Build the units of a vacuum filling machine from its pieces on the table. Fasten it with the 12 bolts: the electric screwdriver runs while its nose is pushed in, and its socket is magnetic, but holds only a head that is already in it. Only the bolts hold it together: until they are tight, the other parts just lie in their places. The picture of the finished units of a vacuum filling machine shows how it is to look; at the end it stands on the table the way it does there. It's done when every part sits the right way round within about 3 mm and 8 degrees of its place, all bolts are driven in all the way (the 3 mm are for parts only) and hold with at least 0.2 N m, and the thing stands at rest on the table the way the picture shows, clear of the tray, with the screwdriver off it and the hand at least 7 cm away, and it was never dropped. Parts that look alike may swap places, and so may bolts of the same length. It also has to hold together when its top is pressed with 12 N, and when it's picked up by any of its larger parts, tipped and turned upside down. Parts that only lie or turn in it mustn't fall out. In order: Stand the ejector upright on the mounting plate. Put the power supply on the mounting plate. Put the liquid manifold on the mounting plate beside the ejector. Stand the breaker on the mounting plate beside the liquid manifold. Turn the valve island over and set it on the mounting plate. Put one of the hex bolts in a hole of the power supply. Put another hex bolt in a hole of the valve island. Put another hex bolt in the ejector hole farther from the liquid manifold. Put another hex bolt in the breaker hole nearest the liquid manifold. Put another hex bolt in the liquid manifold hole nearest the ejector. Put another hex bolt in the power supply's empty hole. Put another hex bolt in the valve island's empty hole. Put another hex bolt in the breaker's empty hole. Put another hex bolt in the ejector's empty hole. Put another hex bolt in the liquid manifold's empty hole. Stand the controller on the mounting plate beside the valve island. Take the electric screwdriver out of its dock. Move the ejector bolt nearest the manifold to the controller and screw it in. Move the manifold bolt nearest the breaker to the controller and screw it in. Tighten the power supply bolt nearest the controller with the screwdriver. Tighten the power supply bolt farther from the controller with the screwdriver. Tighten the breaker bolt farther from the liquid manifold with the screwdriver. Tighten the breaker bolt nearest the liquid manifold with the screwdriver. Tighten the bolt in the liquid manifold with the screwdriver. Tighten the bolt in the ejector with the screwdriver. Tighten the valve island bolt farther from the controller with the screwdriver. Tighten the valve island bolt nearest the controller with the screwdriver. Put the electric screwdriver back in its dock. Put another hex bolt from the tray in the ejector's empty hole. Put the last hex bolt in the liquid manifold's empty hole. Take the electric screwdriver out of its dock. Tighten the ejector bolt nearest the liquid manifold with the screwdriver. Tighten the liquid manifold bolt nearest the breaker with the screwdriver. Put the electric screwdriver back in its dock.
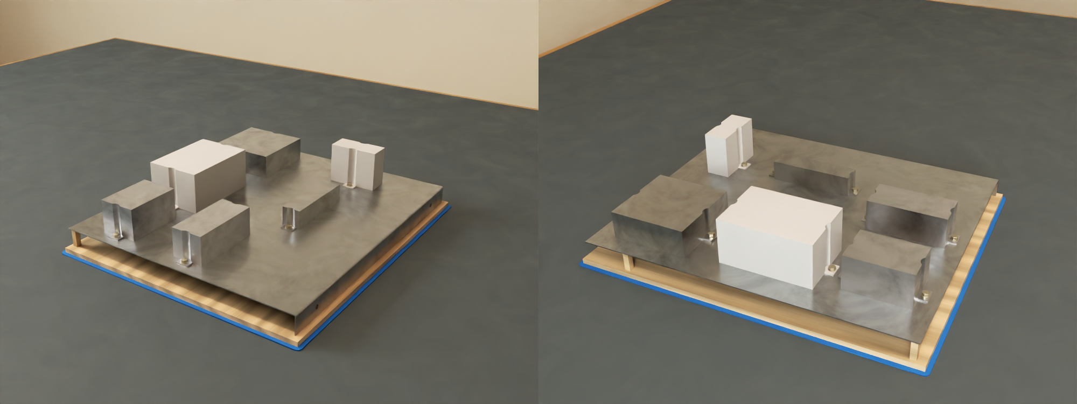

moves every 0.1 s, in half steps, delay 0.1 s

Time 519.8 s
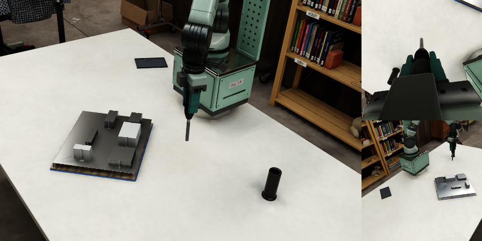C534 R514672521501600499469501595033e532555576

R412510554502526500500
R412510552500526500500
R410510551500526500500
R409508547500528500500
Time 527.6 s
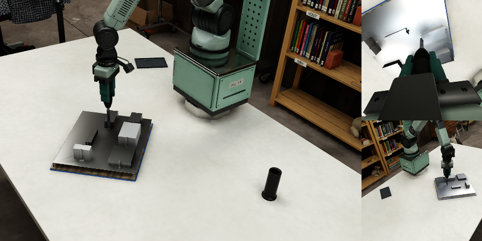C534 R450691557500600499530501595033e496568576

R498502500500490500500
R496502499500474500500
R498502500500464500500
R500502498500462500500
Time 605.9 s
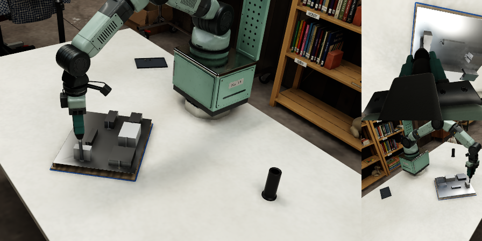C534 R435692512501600500471501596033e485592561

R499500504500464502500
R498500502500462500500
R498500500500462500500
R496500499500464500500
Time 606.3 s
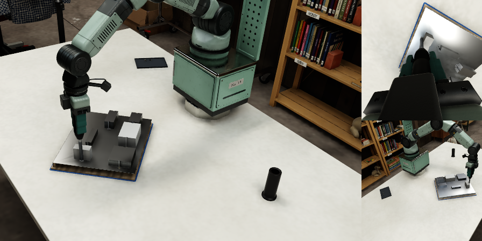C534 R434692512500600500445501584033e483592563

R496502497500464500500
R498502498500472500500
hold
R502502498498498502500
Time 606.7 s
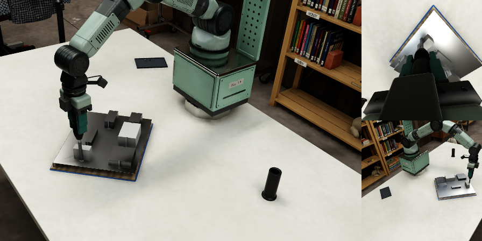C534 R434692512501600500428500569033e481593563

hold
hold
hold
hold
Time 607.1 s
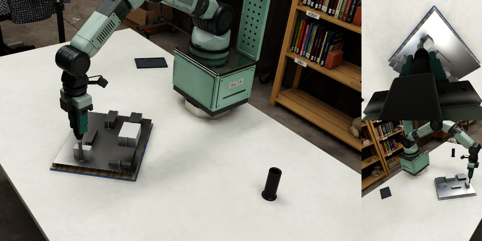C534 R434692512500600500428500569033e482592563

hold
hold
hold
hold
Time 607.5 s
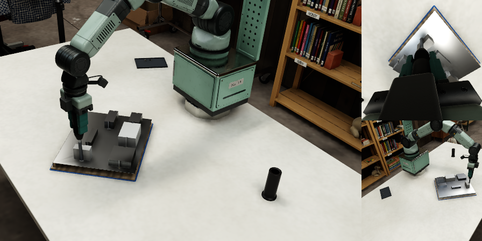C534 R434692512500600500428500569033e482592563

hold
hold
hold
R500504498
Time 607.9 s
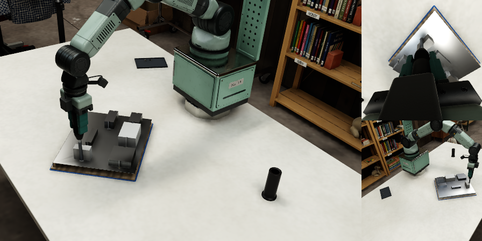C534 R434692512500600500428500569033e482592563

R500506498
R500508498
hold
R500508498
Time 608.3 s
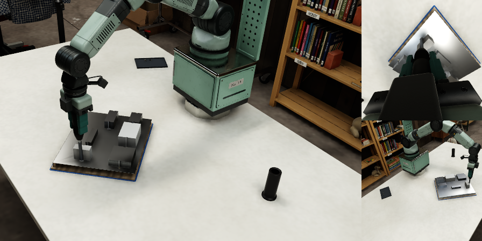C534 R434693512501600500428500569033e482592563

hold
R500508498
hold
R500510498
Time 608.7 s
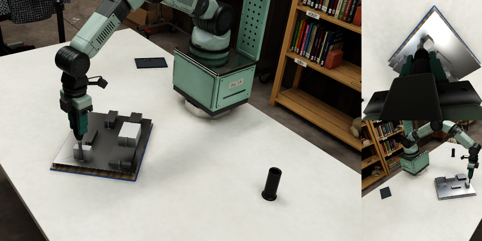C534 R434693512501600500428500569033e481593563

hold
hold
hold
R500510498
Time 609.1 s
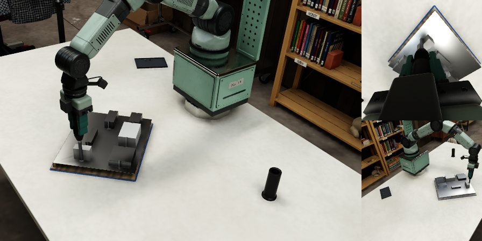C534 R434693512501600501428500569033e481593563

hold
hold
hold
hold
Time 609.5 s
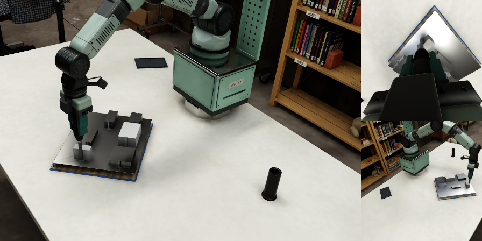C534 R434693512501600501428500569033e481593563

R502510498
hold
hold
R500510498
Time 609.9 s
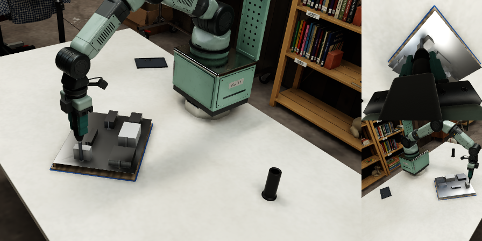C534 R434694512500600500428500569033e481593563

hold
hold
hold
hold
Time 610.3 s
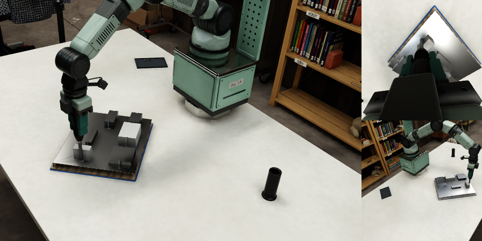C534 R434694512501600501428500569033e481593563

hold
R500510498
hold
hold
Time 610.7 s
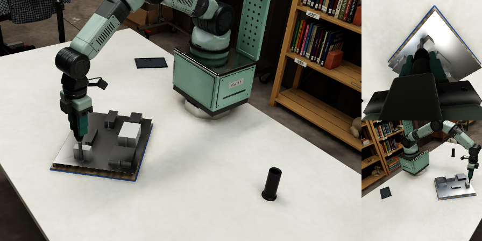C534 R434694512501600501428500569033e481593563

hold
R502510498
hold
hold
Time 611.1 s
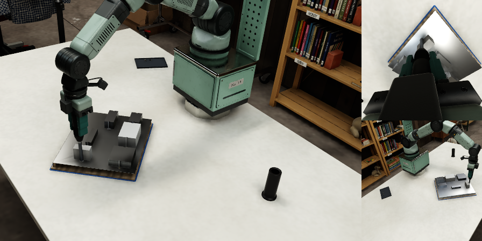C534 R434694512500600500428500569033e481593563

R500510498
R500510498498500500500
hold
hold
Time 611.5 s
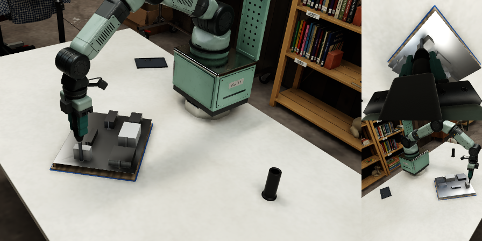C534 R434694512501600501427500569033e481593563

hold
hold
hold
hold
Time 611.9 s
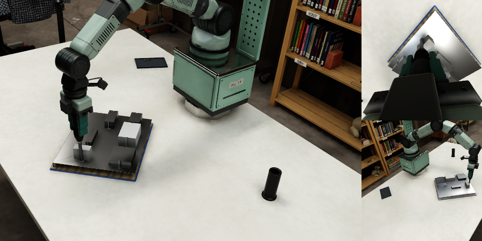C534 R434694512501600501427500569033e481593563

hold
hold
hold
hold
R500506498
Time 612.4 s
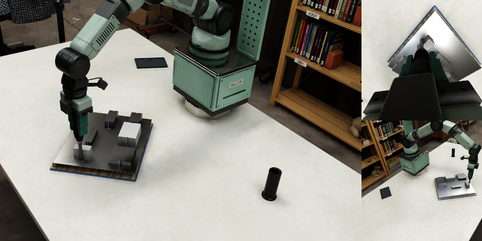C534 R434694512501600501427500569033e481593563

R502494498
R503478496
R501462492
R499440492498504500500
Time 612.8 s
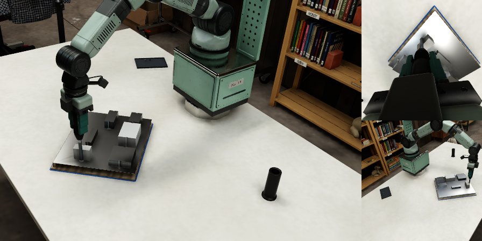C534 R434690511500600500427500569033e482591564

R498432500498510500500
R501438506500522498500
R500462512500542498500
R503486519500558500500
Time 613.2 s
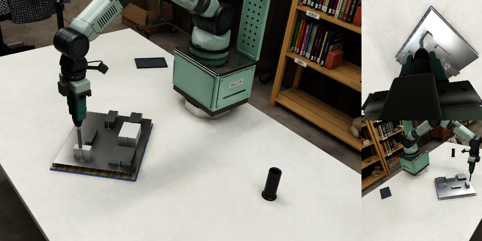C534 R434678512501600499441501581033e485585566

R502496521500562500500
R501494520500564500500
R500498522502564500500
R502498523502564500500
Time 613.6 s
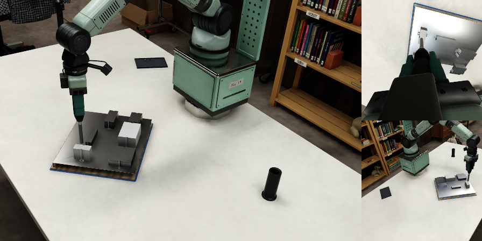C534 R435678517500600499485501599033e489582566

R502496523500562498500
R502502521500558498500
R501518516502542500500
R501534508500526500500
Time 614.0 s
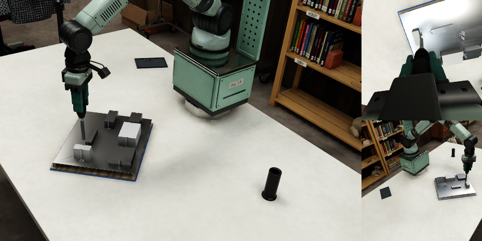C534 R435679521500600500526500597033e491580565

R501542504500512500500
R500542502
R500538498
R500528500
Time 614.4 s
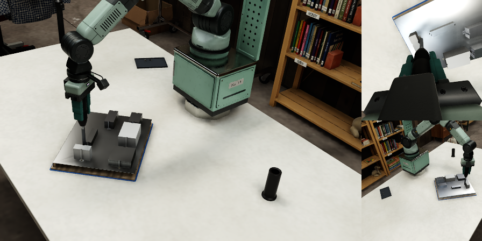C534 R435689522500600500531500595033e489584563

R500512500
hold
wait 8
R500498498
R499498494
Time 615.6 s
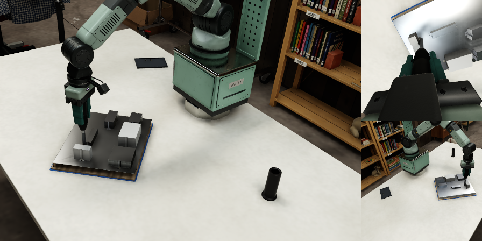C534 R435690522500600500531500595033e489585562

R500500490
R499502492
R501504496
R500502500
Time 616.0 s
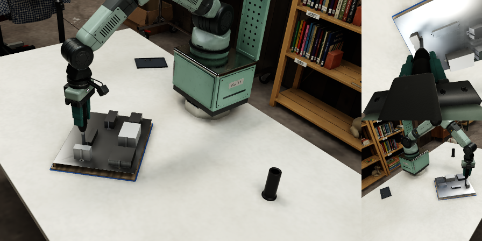C534 R435691520500600500531500595033e489587561

hold
hold
hold
hold
hold
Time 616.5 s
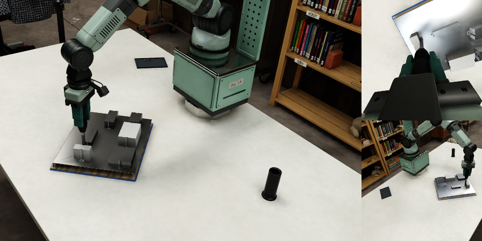C534 R435691520500600500531500595033e489587561

R500500500
R500502500500492500500
R502504498500478500500
R504502501500466500500
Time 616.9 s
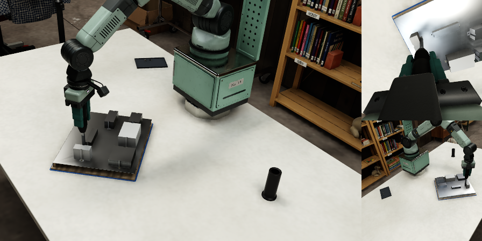C534 R435692520500600500526500596033e488587562

R502502502498462500500
R500504502498464498500
R498502502500464498500
R498502502500462500500
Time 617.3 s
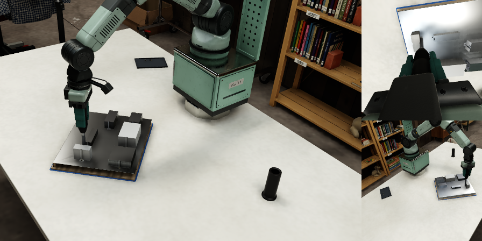C534 R435692520500600499499501600033e486586564

R498502502500462500500
R498502500500464500500
R498502498500464502500
R498502498500464502500
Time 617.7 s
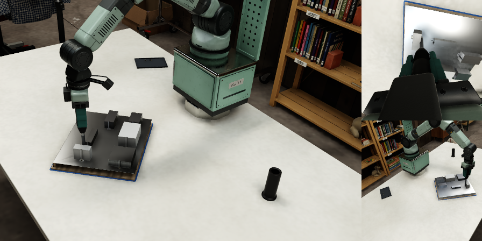C534 R435692520501600499472501596033e484587566

R499502496500464502500
R501502496500464502500
R503498496498464502500
R503498496498464500500
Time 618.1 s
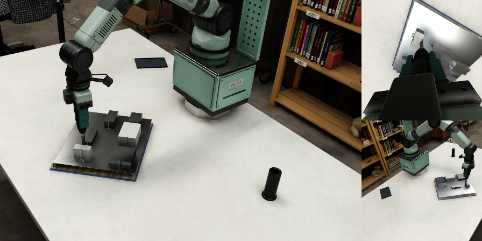C534 R435692520500600501446500584033e483587567

R502500498498462500500
R502500500498470500500
R500500500498484500500
hold
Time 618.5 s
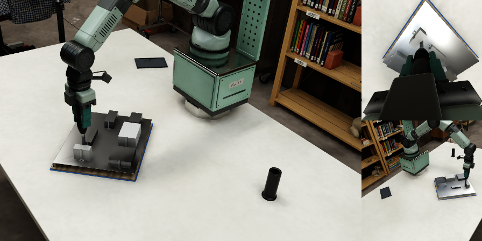C534 R435692520500600500428500569033e482587568

R498502500
hold
hold
hold
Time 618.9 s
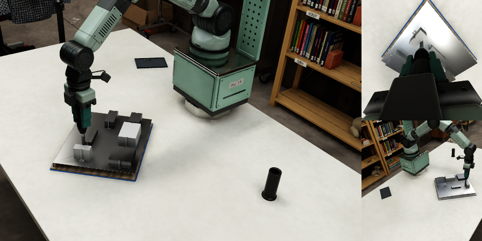C534 R435692520500600500427500569033e481587568

hold
hold
hold
hold
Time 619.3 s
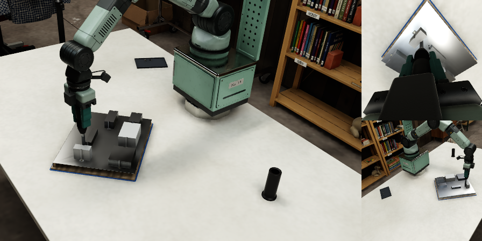C534 R435692520500600500427500569033e481587568

hold
hold
hold
hold
